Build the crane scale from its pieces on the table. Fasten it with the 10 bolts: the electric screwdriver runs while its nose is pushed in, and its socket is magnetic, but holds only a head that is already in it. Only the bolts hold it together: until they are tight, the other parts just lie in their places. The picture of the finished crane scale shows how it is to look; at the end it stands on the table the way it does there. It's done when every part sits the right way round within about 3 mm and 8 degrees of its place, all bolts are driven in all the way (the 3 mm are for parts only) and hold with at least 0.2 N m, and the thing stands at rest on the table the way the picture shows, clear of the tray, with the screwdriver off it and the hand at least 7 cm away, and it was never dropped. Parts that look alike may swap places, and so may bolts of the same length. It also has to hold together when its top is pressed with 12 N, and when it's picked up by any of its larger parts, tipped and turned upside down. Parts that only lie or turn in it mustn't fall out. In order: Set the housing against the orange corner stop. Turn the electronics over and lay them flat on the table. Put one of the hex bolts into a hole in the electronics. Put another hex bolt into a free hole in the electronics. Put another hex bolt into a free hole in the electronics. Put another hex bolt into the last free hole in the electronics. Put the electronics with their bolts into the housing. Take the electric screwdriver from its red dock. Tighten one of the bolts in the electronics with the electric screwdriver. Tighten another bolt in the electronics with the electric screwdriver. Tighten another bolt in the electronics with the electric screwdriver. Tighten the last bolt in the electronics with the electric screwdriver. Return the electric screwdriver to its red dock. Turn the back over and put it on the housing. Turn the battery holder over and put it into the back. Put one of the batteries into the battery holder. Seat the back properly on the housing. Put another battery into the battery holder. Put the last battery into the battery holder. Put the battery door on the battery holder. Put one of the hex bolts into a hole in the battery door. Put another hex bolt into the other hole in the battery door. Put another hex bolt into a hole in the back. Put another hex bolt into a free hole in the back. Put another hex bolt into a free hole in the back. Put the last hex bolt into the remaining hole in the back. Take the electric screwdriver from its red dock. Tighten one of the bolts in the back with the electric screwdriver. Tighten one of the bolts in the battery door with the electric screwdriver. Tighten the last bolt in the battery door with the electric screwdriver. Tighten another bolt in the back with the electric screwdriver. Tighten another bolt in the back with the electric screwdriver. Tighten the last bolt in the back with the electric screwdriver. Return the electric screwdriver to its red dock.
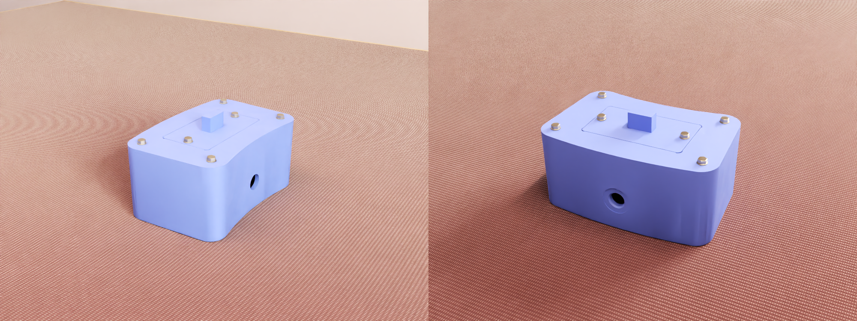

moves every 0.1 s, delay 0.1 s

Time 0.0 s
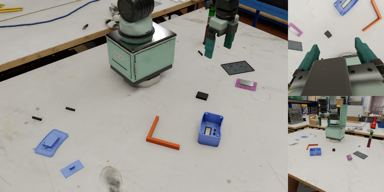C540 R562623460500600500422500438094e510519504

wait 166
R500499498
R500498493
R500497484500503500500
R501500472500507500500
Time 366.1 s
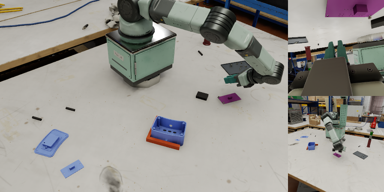C540 R594688505447562558426500433011e561600470

R517501520491487489500
R517502521491487489500e512486524
R516502521492487489500
R517501523492487488500
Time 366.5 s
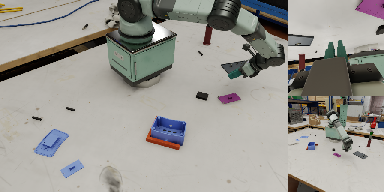C540 R601688514448576539440500420011e567594480

R517501522493487488500
R517502521494487488500
R518502522495487487500
R519501522495487487500
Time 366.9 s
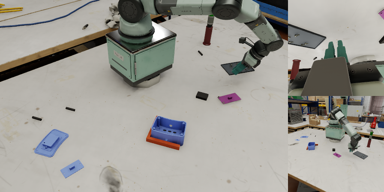C540 R608689523457588520458500409011e571588491

R520501522495486487500
R519502521496486487500
R519503522497487486500e503493517
R519503523498487486500
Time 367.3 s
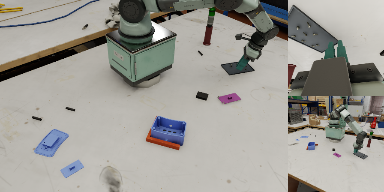C540 R616690532472596507477500403011e573584501

R519504523499487486500
R521504524499487486500
R519506523499489489500
R517508523500492491500
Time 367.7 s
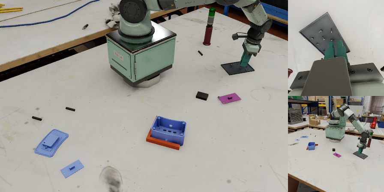C540 R624692542491600501496501400011e575582509

R511510518500495494500
R506511510
R502507504
R501503500
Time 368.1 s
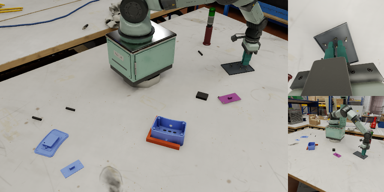C540 R629695550500600500504500400011e576585515

hold
R500500500
hold
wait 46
R496501499
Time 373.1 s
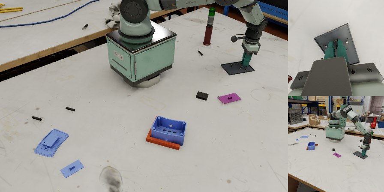C540 R630696550500600500504500400011e576586516

R486502499
R481502499
R484503500500499500500
R490505500
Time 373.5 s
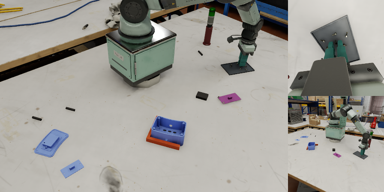C540 R624697550500600500504500400011e576583515

R496506500
R499506501
R501505501
R501503501
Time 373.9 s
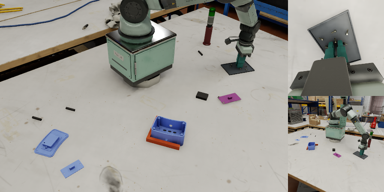C540 R623699550500600500505500400011e576583515

hold
R500501500
R500501500500500500496
hold
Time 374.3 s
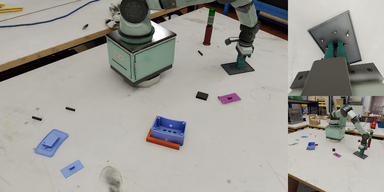C540 R623700550500600500505500400011e576584516

R500500500500500500496
R500500500500500500497
R500500500500500500497
hold
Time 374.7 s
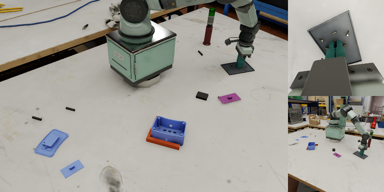C540 R623700550500600500505500400006e576584516

hold
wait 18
R500497500
R500491499
R498487493500499502500
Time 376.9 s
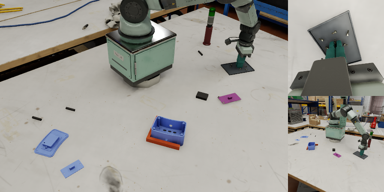C540 R623699550500600500505500400006e576584516

R493485482500495506500
R491487474499492510500
R491491473498490514500e499511479
R491496475498489515500
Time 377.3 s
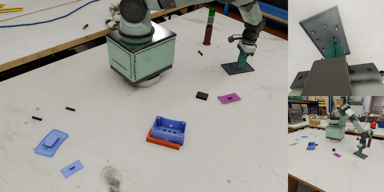C540 R620693542490599499513500401006e574581510

R492498475497489515500
R492498475496489515500
R491498474495489515500
R491497473494489515500
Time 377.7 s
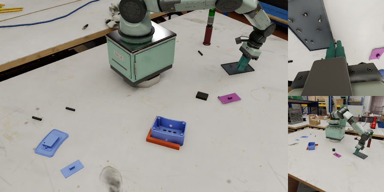C540 R616692531469595491529501404006e576588506

R491498473494489514500
R492497472494488514500
R493497473493488514500
R493498473492489514500
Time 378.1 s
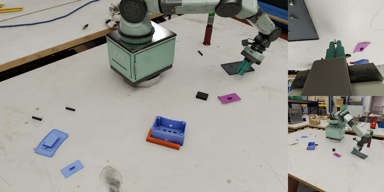C540 R613691520453585477545501411006e577595508

R493499473491489513500
R493500473491488513500
R494499473491488512500
R494499473490489512500
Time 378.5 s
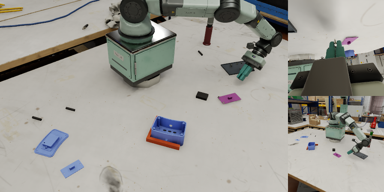C540 R610691508443571458559501420006e578602513

R494498474490489512500
R495499474489488511500
R495499473489488511500
R495499473488488511500
